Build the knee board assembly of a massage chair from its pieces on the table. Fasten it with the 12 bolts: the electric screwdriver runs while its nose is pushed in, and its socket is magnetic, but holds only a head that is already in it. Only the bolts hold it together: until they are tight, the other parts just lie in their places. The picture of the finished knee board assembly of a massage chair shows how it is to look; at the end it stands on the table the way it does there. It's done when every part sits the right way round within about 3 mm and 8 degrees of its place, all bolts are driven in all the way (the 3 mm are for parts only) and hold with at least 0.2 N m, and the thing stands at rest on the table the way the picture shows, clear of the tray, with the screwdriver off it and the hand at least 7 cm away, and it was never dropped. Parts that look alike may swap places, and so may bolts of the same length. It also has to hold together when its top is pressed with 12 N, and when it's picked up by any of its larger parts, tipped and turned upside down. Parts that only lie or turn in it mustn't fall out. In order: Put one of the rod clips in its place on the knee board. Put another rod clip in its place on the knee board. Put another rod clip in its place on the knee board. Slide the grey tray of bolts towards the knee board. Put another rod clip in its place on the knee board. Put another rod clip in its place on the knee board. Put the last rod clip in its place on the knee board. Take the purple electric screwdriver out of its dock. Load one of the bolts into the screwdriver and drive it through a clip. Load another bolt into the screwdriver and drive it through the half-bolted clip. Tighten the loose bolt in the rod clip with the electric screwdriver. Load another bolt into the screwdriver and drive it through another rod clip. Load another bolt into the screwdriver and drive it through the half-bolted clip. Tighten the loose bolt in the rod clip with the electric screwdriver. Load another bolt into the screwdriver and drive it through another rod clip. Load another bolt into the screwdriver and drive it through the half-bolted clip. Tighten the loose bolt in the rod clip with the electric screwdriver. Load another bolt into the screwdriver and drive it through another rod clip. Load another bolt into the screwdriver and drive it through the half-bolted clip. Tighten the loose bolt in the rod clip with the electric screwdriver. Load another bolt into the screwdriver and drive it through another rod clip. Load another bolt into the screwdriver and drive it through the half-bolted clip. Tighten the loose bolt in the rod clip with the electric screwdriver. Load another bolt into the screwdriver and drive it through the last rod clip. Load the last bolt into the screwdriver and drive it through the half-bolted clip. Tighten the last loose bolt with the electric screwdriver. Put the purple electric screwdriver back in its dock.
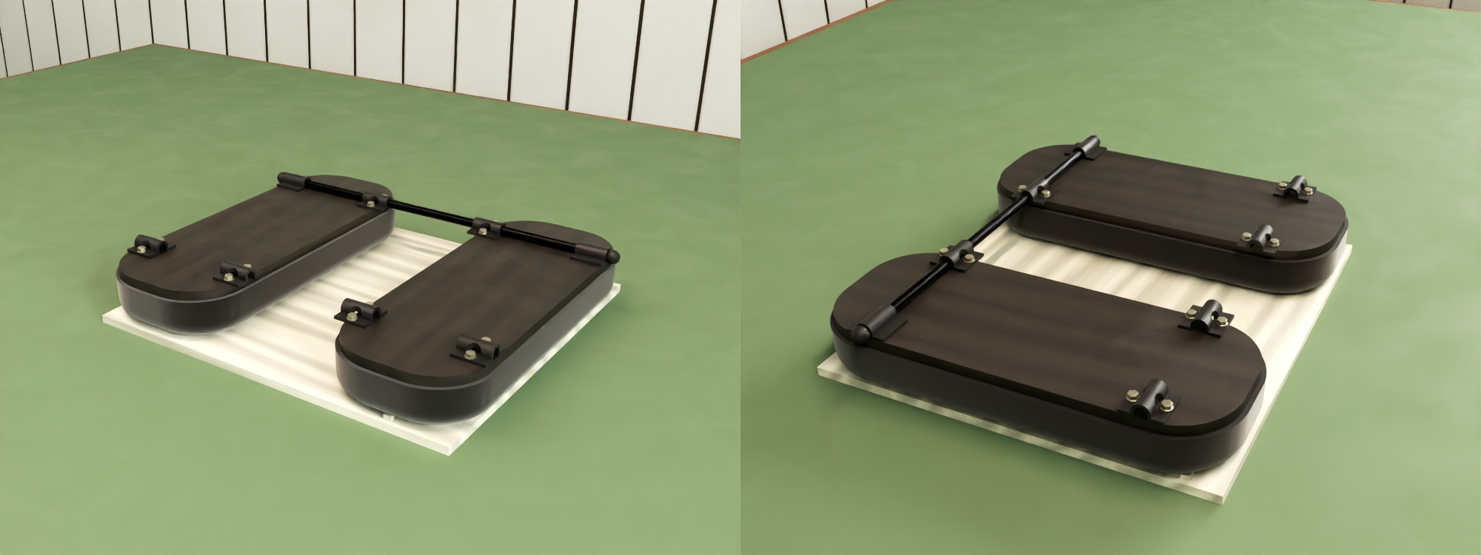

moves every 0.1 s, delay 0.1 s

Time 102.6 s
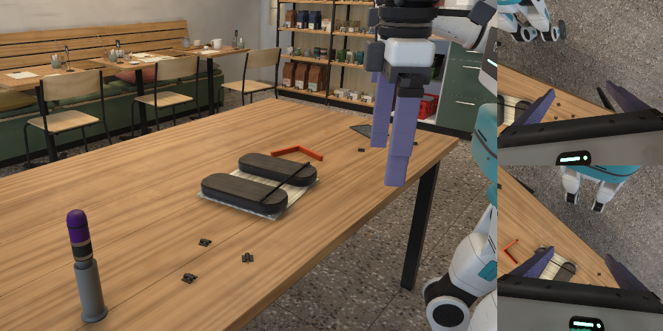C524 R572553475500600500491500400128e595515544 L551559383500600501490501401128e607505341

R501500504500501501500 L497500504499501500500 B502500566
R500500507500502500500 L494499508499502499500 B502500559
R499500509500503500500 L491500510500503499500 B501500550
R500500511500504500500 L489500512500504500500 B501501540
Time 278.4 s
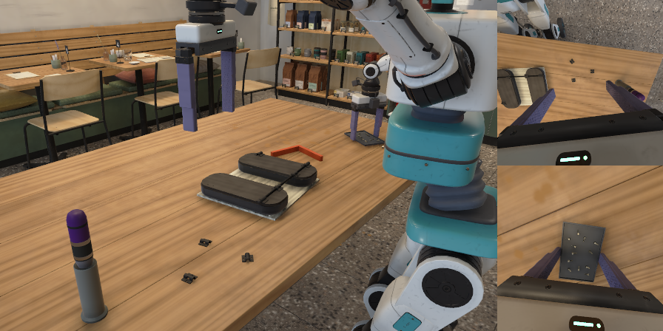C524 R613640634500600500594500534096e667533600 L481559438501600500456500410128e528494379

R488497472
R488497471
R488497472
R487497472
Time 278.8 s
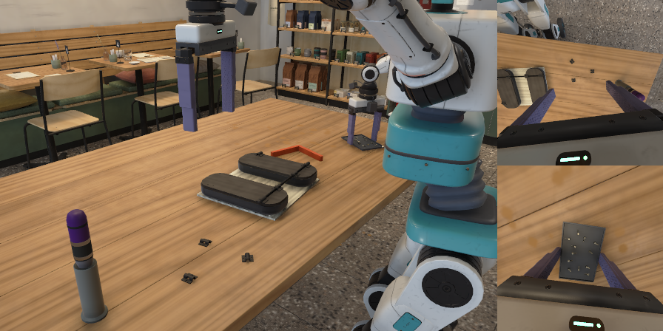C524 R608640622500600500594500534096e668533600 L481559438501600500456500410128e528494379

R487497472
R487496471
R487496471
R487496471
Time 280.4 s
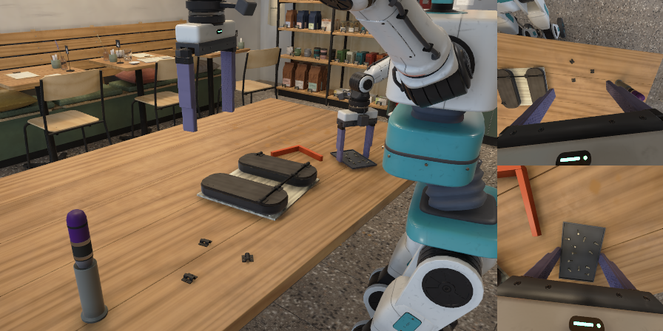C524 R590640582500600499594501534096e654541605 L481559438501600500456500410128e528494379

R500499499
R501499499
R500499500
hold
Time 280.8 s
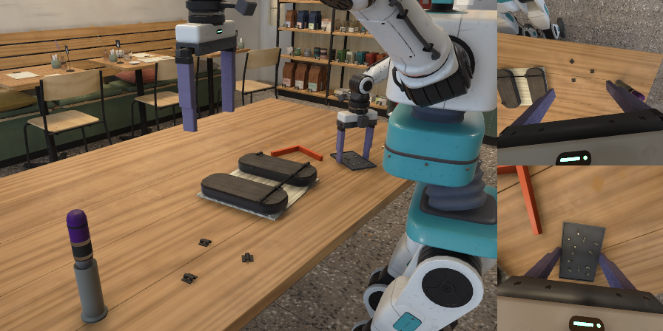C524 R590640581500600499594501534096e653541605 L481559438501600500456500410128e528494379

hold
hold
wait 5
R500500500500500500516
hold
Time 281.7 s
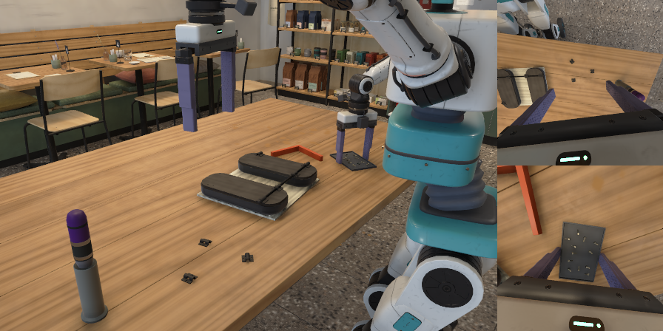C524 R590641581500600499594501534096e653541605 L481559438501600500456500410128e528494379

hold
R500500499500500500500
hold
hold
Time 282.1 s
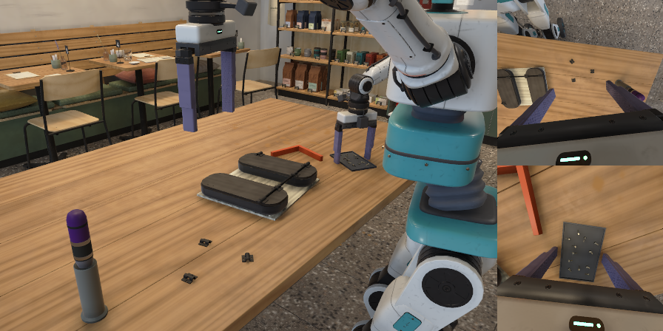C524 R589641581500600499594501534112e653541606 L481559438501600500456500410128e528494379

R501500500
hold
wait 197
R500499500
R500492500
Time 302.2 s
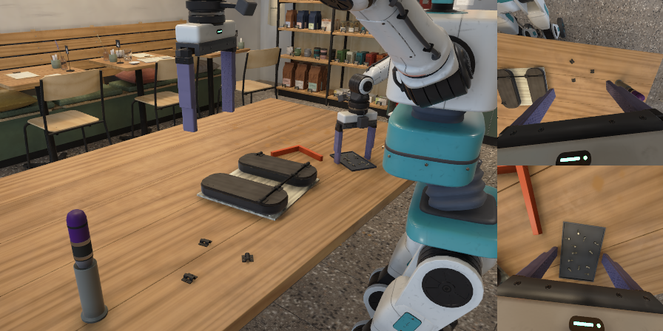C524 R590640581500600499594501534112e653541605 L481559438501600500456500410128e528494379

R500483500
R502470503
R504460507
R507455511
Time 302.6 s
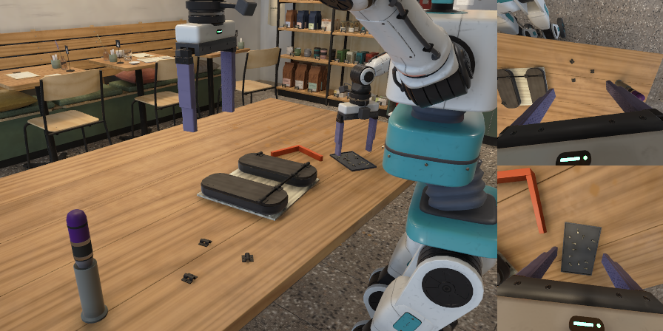C524 R590628582499600499594501534112e659537604 L481559438501600500456500410128e528494379

R509453514
R512453517
R515455519
R516456520
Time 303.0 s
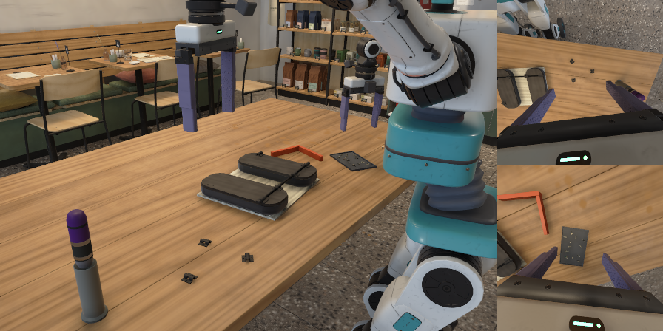C524 R595608589499600499594501534112e670532598 L481559438501600500456500410128e528494379

R516456522e518500488
R517457524
R517457524
R517459523
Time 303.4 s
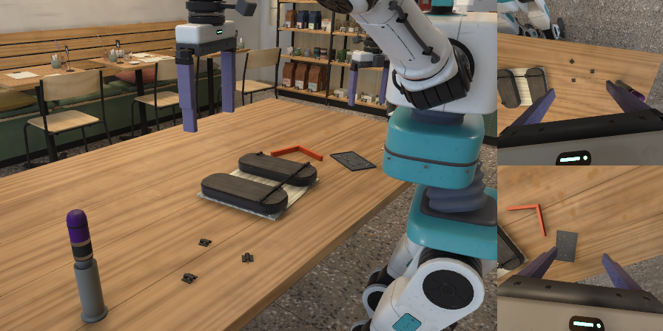C524 R602591598499600499594501534112e676532594 L481559438501600500456500410128e528495379

R517463522
R516470521
R514477518
R510486514
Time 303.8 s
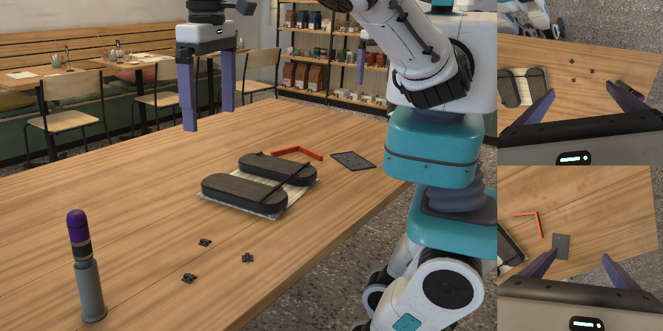C524 R609575608499600499594501534112e679532592 L481559438501600500456500410128e528495379

R506493510
R503498506
hold
hold
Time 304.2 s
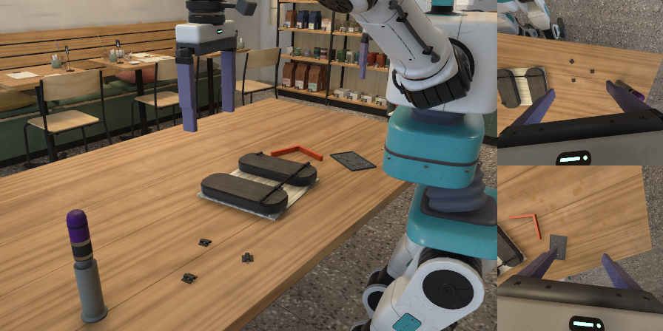C524 R611573611500600499594501534112e679532592 L481559438501600500456500410128e528495379

R500500500
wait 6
B500500498
R504500500500501500500 L499500504500501500500 B500500489
R512500500500502500500 L497500512500502500500 B500500475
R522500500500504500500 L496500522500504500500 B500500461
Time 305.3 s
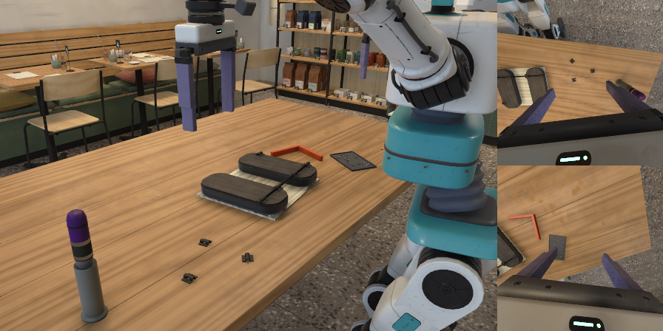C524 R615573611500600499595500531112e685531588 L480559442501600500453500412128e524494385

R528500499500506500500 L497500527500506500500 B500500449
R527500498500506500500 L498500527500506500500 B500500439
R524500496500505500500 L499500524500505500500 B500500432
R519500496500504500500 L500500519500504500500 B500500428
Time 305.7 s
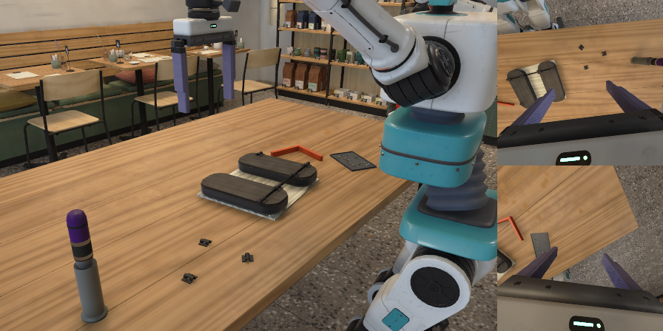C524 R649573607500600500600501507112e711531564 L477559476501600499433500426128e508491413

R513500496 L501500513501503501500 B500500428
L501500506 B500500430
R499500500e499503504 L500500499500500500500 B500500436
R494500503 L498500493500498500500e499502493 B500500445
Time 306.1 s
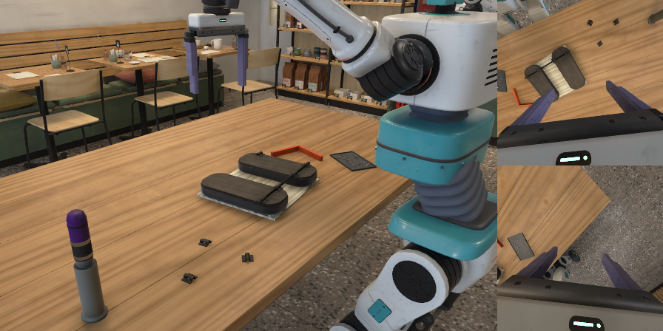C524 R681573594499600500598501483112e729531538 L483559510501600499417500445128e498490439

R488500507500498500500e496500515 L495501487501497500500 B500500456
R482500510499496500500 L493500481501496500500e499508481 B500500469
R478499513500494500500e493496526 L491499476500495500500 B500500483
R476500514500494499500 L491501473499494500500e498510475
